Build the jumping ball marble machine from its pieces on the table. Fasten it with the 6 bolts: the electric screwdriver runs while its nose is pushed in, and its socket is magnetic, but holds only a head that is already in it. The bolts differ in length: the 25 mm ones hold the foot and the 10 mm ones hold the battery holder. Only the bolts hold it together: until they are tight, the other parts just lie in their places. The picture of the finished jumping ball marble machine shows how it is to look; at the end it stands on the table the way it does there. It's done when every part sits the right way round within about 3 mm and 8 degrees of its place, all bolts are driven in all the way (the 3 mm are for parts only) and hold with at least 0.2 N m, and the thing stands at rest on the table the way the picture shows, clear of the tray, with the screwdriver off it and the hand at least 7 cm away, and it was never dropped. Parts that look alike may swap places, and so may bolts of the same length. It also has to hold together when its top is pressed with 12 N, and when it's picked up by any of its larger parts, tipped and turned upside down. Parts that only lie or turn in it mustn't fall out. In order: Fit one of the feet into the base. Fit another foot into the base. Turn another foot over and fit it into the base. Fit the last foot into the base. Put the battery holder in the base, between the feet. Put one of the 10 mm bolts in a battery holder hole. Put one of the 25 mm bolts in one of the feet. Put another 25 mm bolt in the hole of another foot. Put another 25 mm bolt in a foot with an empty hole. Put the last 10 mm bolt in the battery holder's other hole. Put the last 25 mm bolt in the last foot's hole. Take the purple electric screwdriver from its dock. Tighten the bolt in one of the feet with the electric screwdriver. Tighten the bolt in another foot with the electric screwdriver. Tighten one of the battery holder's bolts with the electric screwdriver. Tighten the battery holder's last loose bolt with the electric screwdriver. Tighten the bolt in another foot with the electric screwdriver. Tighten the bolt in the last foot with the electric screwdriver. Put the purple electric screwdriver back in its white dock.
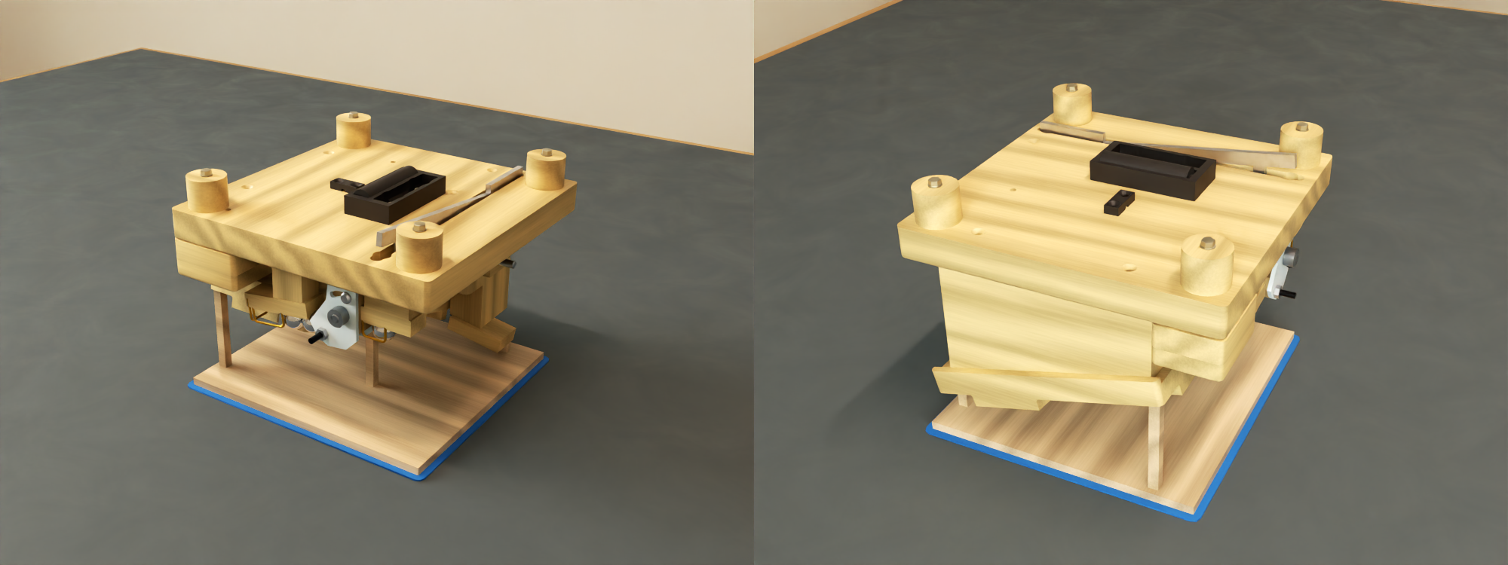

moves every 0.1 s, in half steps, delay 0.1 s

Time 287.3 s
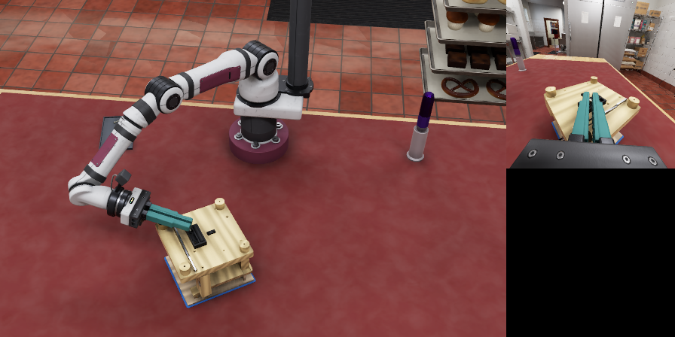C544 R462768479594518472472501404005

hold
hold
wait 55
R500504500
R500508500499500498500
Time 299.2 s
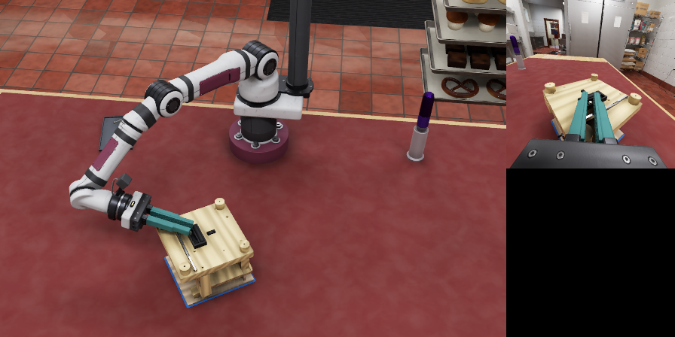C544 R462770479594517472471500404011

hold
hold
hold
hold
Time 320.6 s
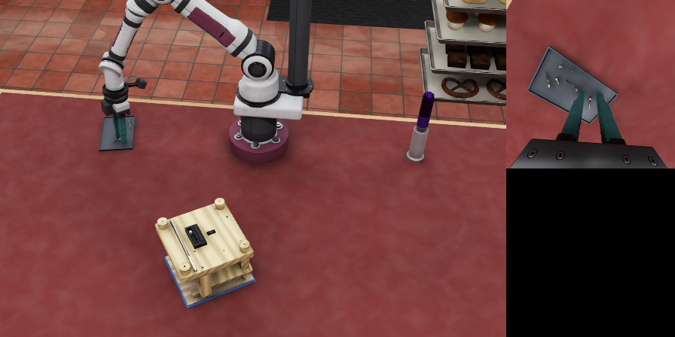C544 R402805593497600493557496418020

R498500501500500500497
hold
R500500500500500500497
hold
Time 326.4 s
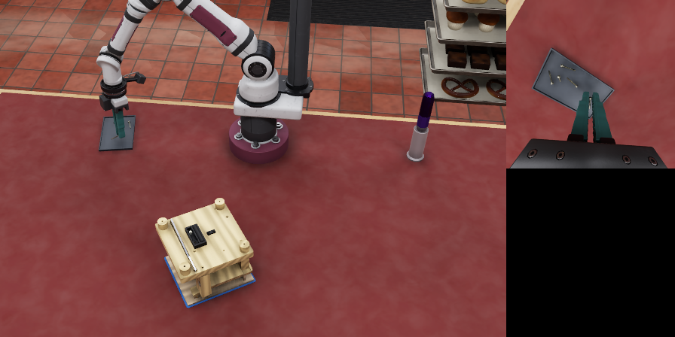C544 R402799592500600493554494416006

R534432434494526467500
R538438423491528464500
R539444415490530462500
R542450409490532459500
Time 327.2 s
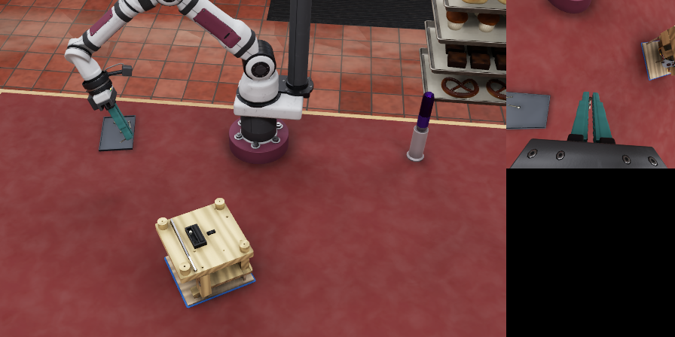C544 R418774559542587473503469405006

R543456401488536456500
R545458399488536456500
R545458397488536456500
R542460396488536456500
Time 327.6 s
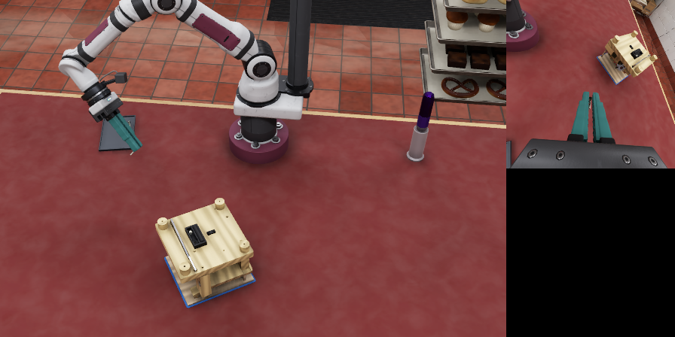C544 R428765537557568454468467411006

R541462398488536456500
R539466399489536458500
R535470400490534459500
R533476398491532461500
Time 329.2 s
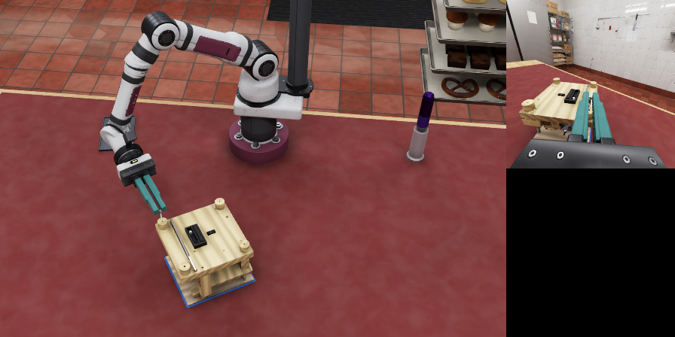C544 R447762485547515413412503453006

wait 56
R502504499498500501500
hold
R502504499498500501500
R502502499
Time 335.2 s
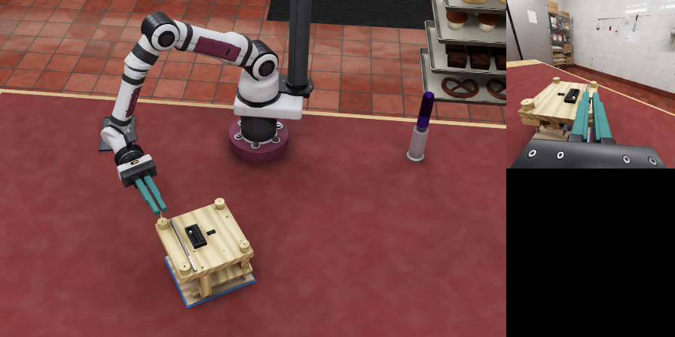C544 R447763485547515413412501453006

hold
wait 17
R500502500
hold
R500504500
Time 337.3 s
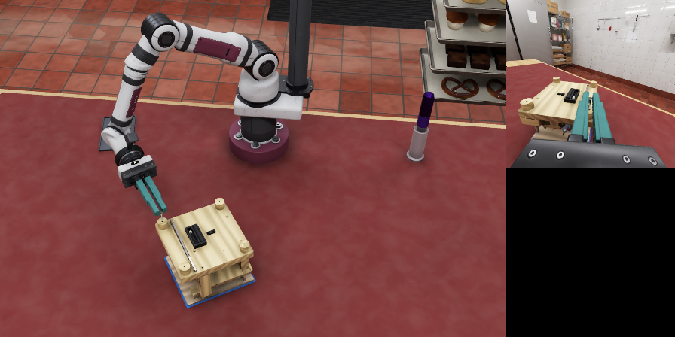C544 R447763485547515413412501453006

hold
R500504500
R500504500
R500508500
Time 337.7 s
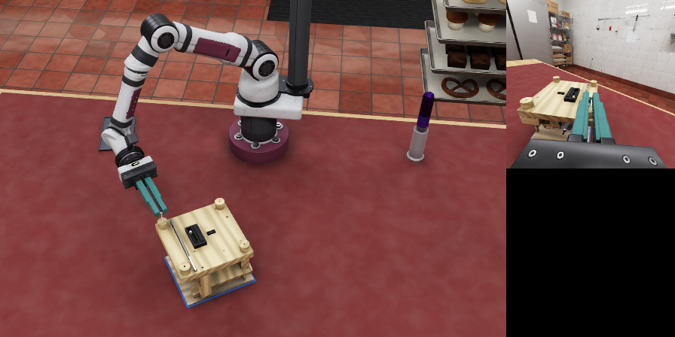C544 R447764485547514413412501453006

R500510500
R500510500501500502500
R500512500
R500512500
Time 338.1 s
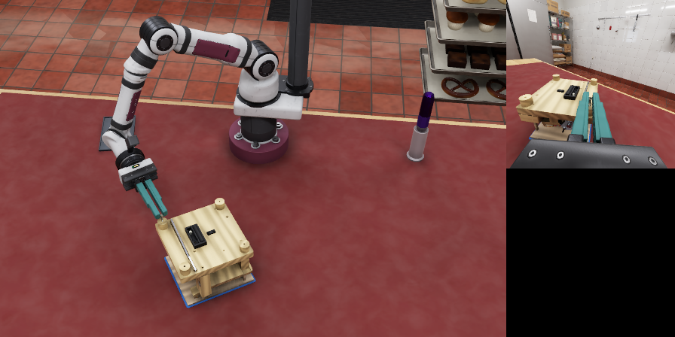C544 R447766485547515413412501453006

R500512500502500499500
R500508500
R500506500
hold
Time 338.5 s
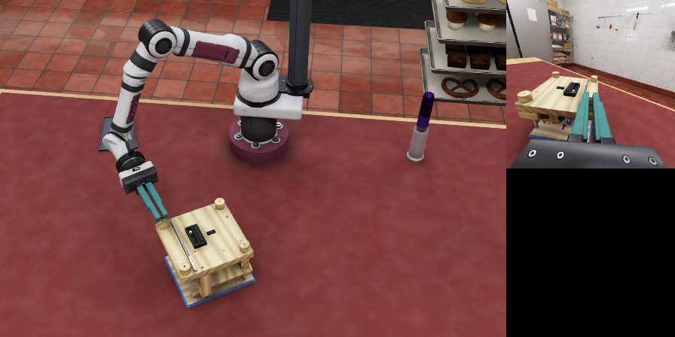C544 R447768485547515413412502453006

hold
R500500500
hold
hold
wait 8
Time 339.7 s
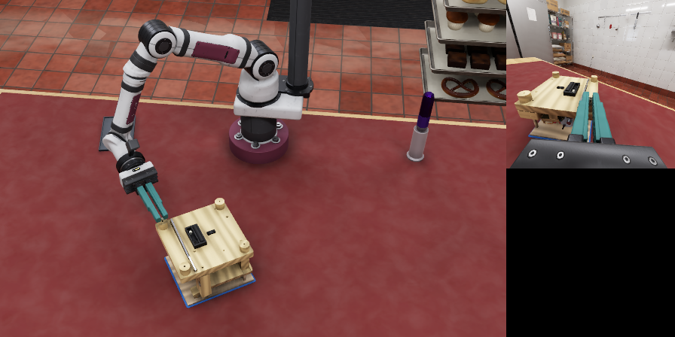C544 R447768485547515413412502453006

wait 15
R500500500500500500505
hold
hold
hold
hold
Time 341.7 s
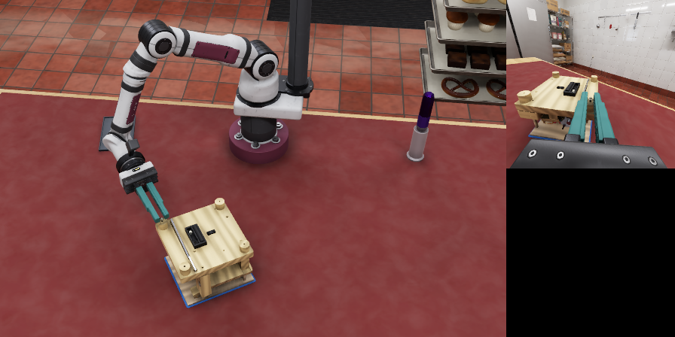C544 R447768485547515413412502453011

hold
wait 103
R500492500
R500480503500500500504
R496466511506502501500
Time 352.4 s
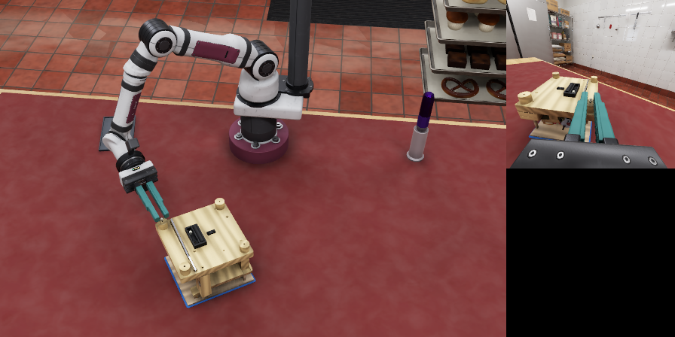C544 R447767485547515413412502453011

R489458524513504503500
R479464550519506505500
R468478578526508507500
R463496594529508507500
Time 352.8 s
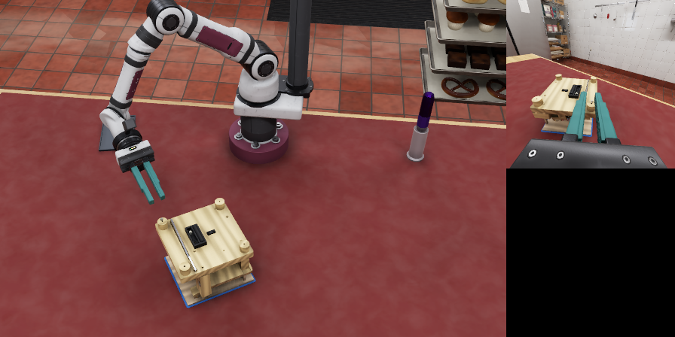C544 R444759493542527413410504457015

R461512601532508508500
R460518600535510508500
R457520599538510508500
R455524601539510510500
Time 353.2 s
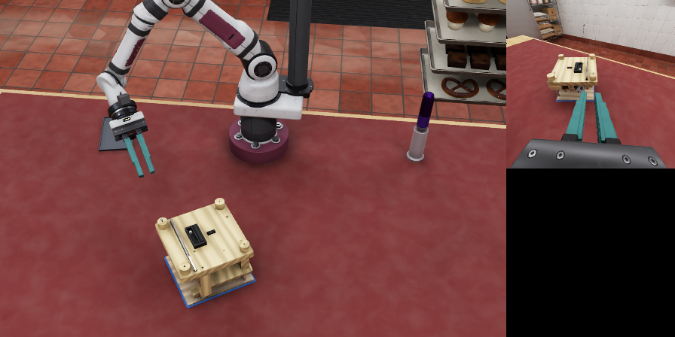C544 R435761515533549420406508466015

R457528602539510510500
R456530605540510509500
R455532606540512509500
R455534603542512510500
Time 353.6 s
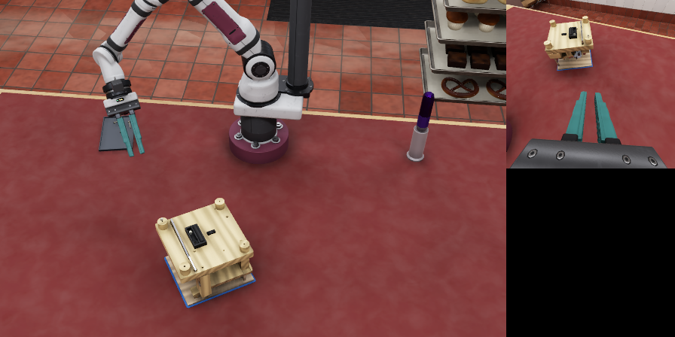C544 R426767537523572434403510477015

R457534602542510510500
R459534602540510511500
R459536602540512511500
R461538604540512509500
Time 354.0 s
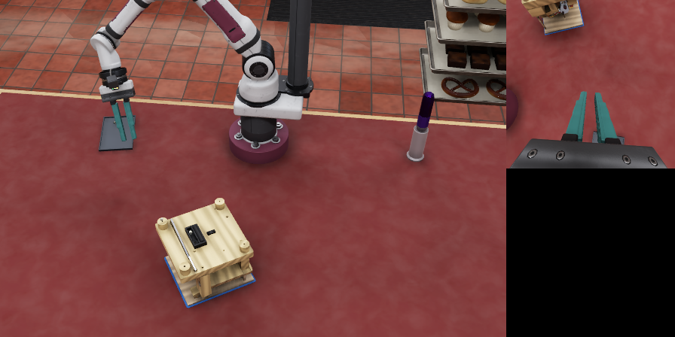C544 R417774559512589456401508489015

R462542603539510510500
R459546602539510510500
R457546599539510510500
R461552591536510509500
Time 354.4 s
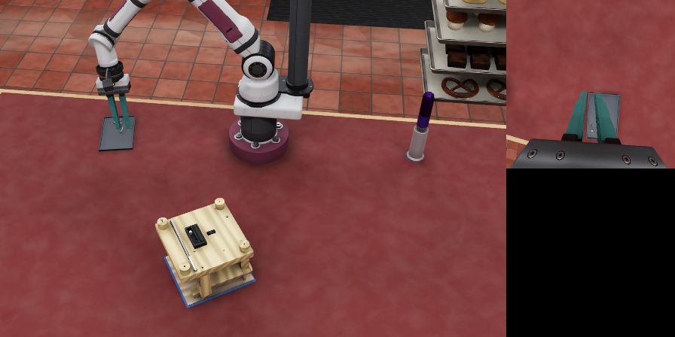C544 R408783580504598481400504499015

R464560583533510509500
R473562563526508507500
R483560539521506506500
R492548519514504504500
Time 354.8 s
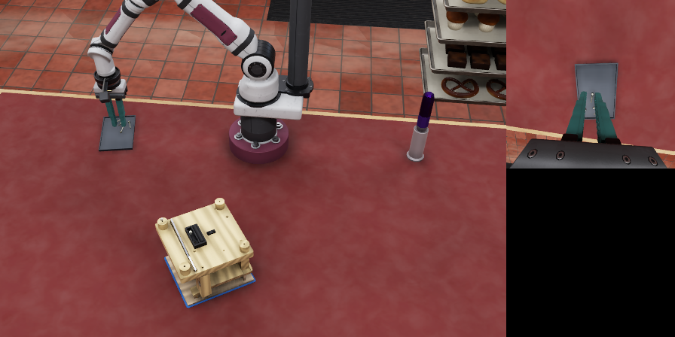C544 R402796595499600501400498506015

R497534505
R498520501
R500506500
hold
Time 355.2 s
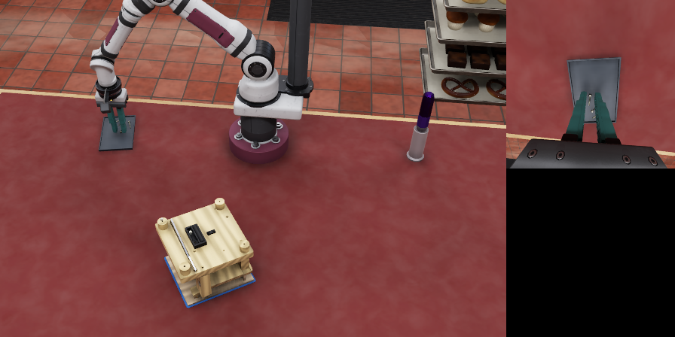C544 R401803597497600506400497507015

hold
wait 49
R500500500501500502497
R500506500
R500512497501502502500
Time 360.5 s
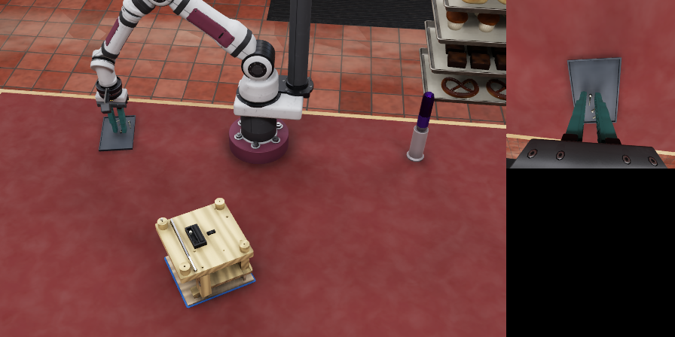C544 R401803597497600506400496507015

R500512497
R500508500
hold
R500500500500500500497
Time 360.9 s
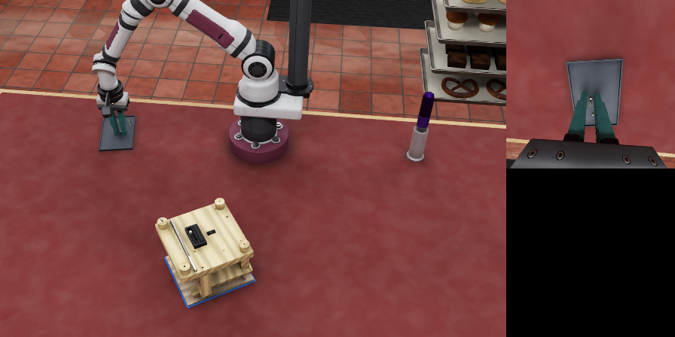C544 R401805596496600507400496508012

hold
R500500500500500500497
hold
hold
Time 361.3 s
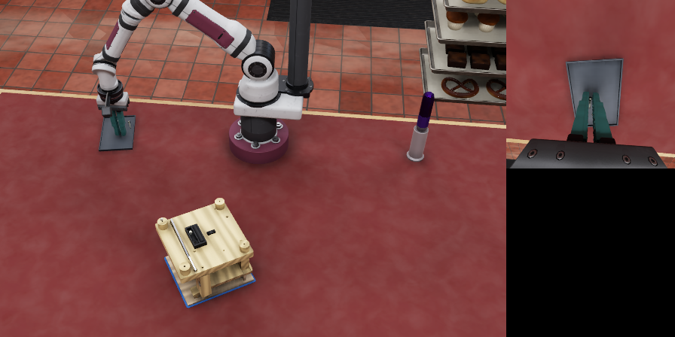C544 R401805596496600507400496508006

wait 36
R500494500
R500482500
R505466493496498498500
R512452483491496495500
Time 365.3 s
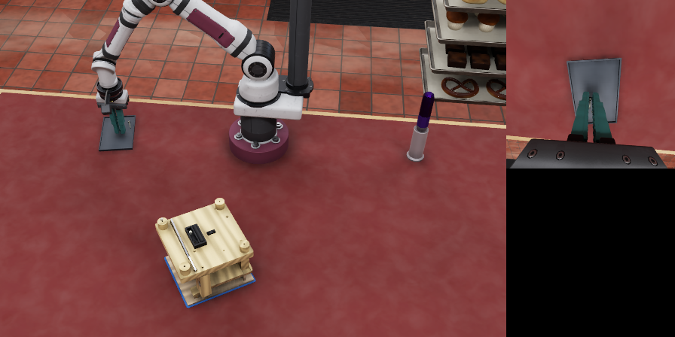C544 R402802596496600506400496508006

R524440466482492491500
R537436447476490489500
R548440433473488489500
R555446425470486488500
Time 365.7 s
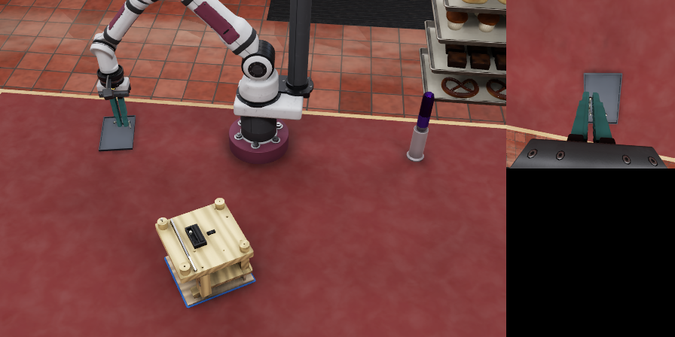C544 R408789588502600493400502501006

R558450422469484487500
R560454421467484485500
R563456418465484485500
R564458417463484483500
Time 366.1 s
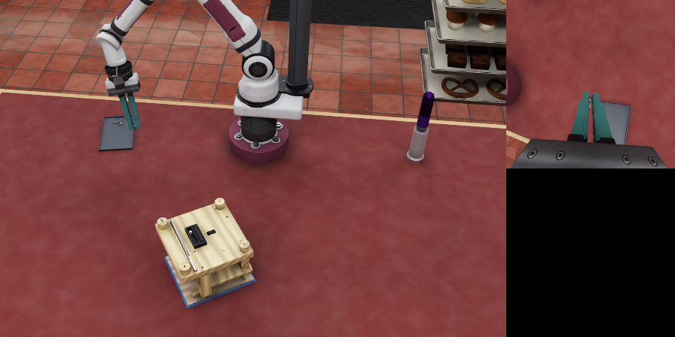C544 R420778571512595471401509488006

R566460416463484483500
R569460416463484483500
R567460417463484483500
R564460417462482485500
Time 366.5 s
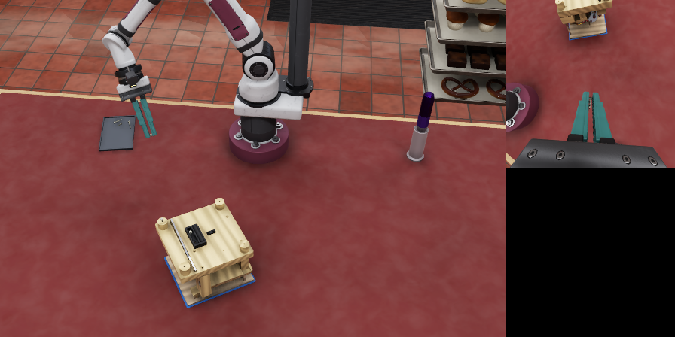C544 R434769554526583451405515473006

R564462417462482485500
R565464419462484485500
R567466420463484483500
R568468422465484485500
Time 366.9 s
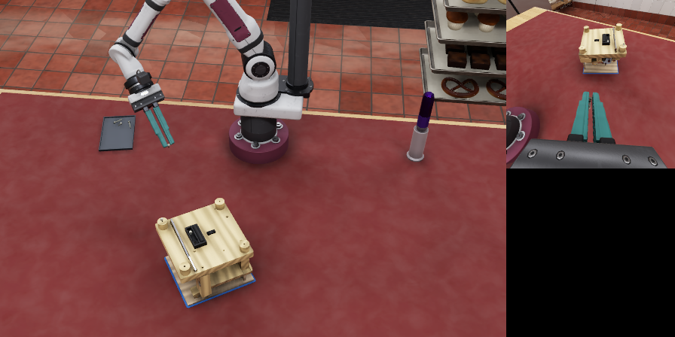C544 R448761536542564435411515457006

R570468421465484485500
R568468419465484485500
R568474419466486486500
R568482419469486487500
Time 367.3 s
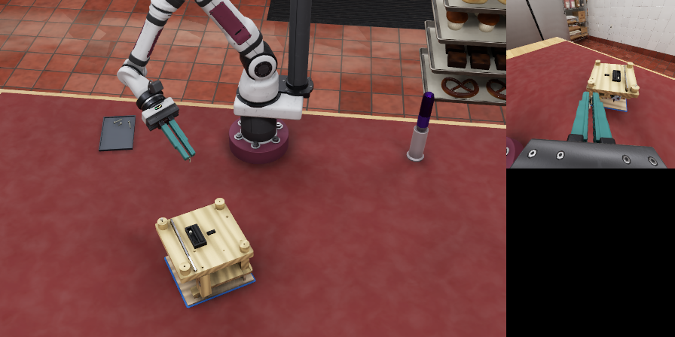C544 R463755519556542428418511443006

R565494422469488487500
R559508427472488487500
R544524446477490490500
R526538469482494494500
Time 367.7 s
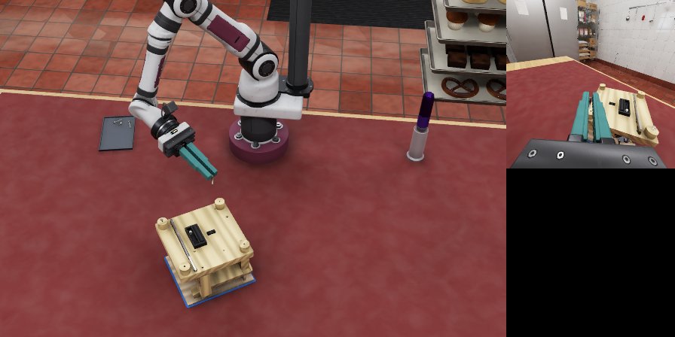C544 R476755503566521428426505433006

R511538486489498496500
R505528493
R502518499
hold
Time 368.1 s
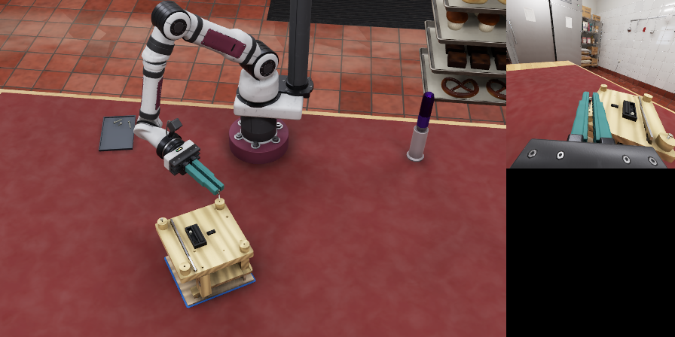C544 R479762500568515428427502432006

hold
hold
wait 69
R500502500
R500504500497500500500
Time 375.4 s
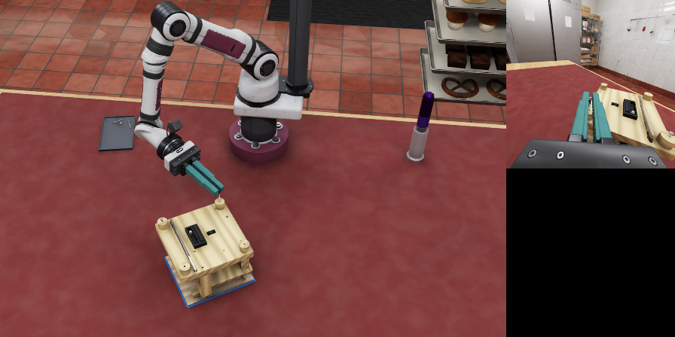C544 R479762500568515428427502432006

R500506500
R500506500
R500506500
R500506500
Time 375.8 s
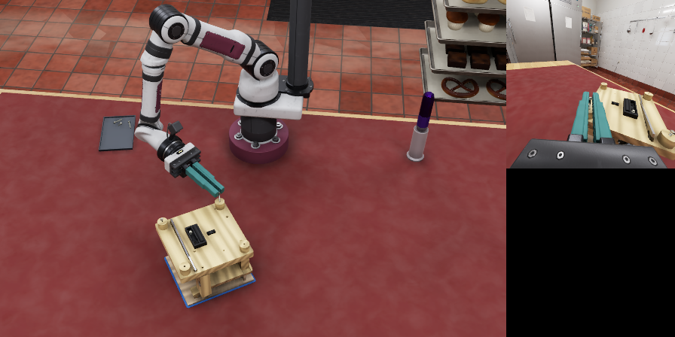C544 R479764500568514428427501432006

R500508500
R500510500
R500510500501500502500
R500512500
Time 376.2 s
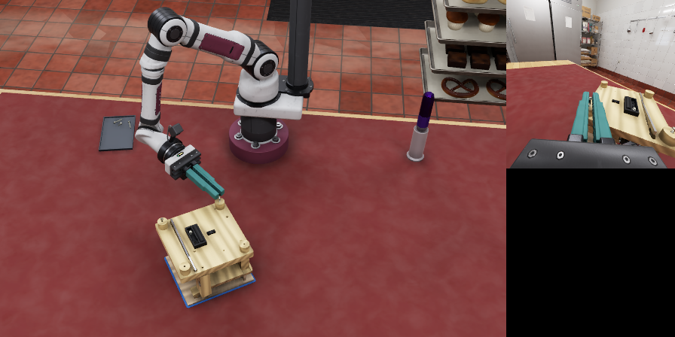C544 R479766500568514428427501432006

R500512500
R500510500
R500508500
R500506500498500501500
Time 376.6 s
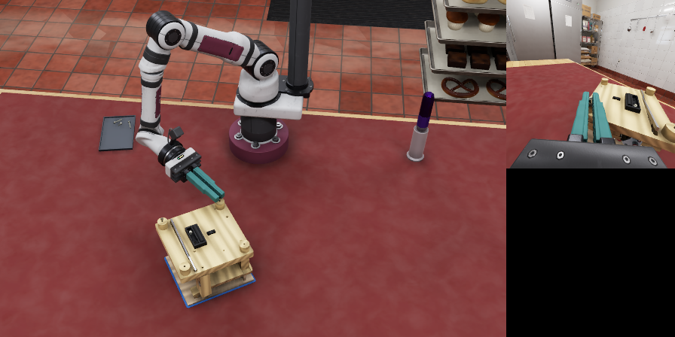C544 R479768500568515428427501432006

hold
R500502500
hold
R500500500
hold
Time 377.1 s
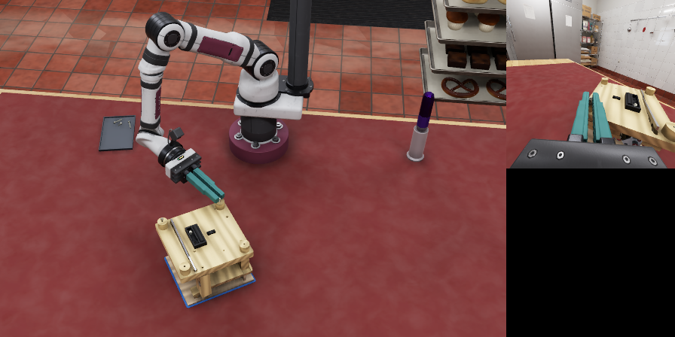C544 R479768500568514428427500432006

hold
hold
hold
hold
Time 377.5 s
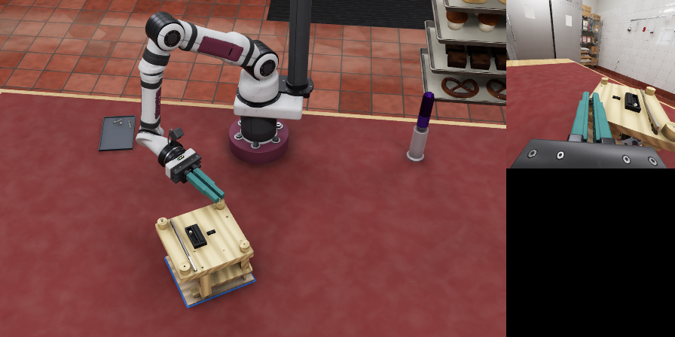C544 R479768500568514428427500432006

hold
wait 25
R500500500500500500505
hold
hold
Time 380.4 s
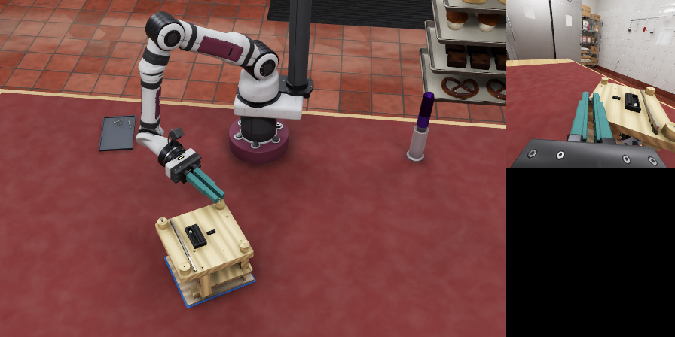C544 R479768500568514428427500432011

hold
hold
hold
hold
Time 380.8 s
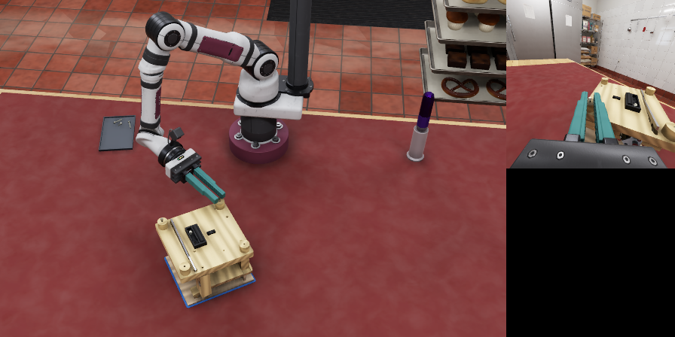C544 R479768500568514428427500432011

hold
hold
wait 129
R500494500
R500484500
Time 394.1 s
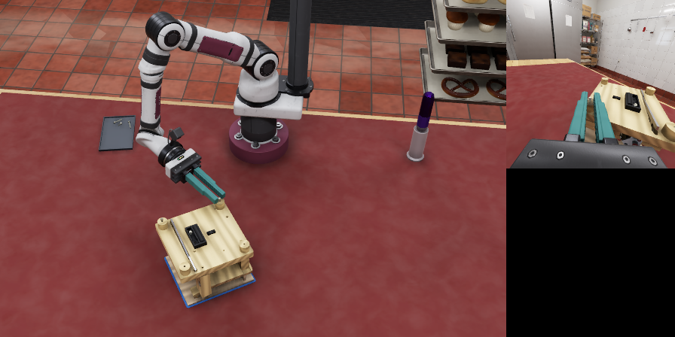C544 R479768500568514428427500432011

R494472505504504499505
R481460518512510498500
R466460538518514501500
R449472562524518501500
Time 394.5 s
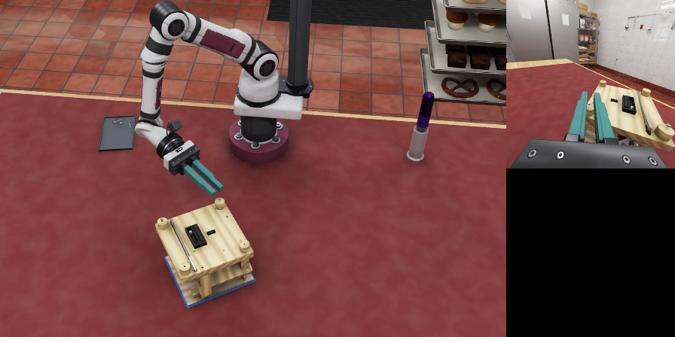C544 R477762502565518426424503435016

R435486576528522500497
R429500581532524498500
R429510583534524498507
R431516584537526501500
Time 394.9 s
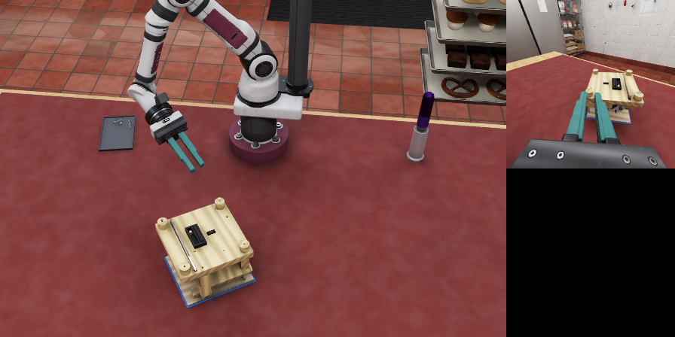C544 R464758517552533421415516450013

R431518587538526500500
R427522588538528500500
R424526587540528501500
R427528588541528500500
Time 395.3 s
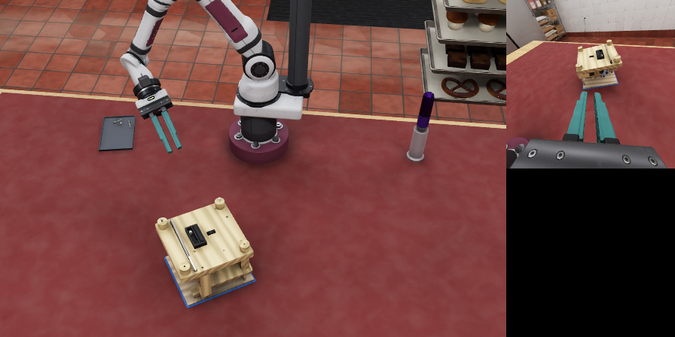C544 R448762536536554424407527475013

R428528589541530500500
R430530588542530502500
R431530589542530502500
R429530593541530500500
